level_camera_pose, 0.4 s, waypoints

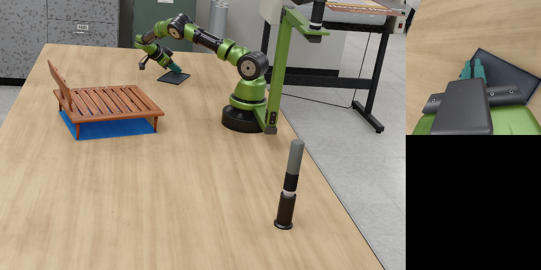R -41 721 2325, 67 60 43, 41 18 -90, 10. Camera 748, 4 40 92, 100 -10 0
R490680831567560543541518410010

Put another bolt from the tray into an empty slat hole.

R490681831567560543541518411013
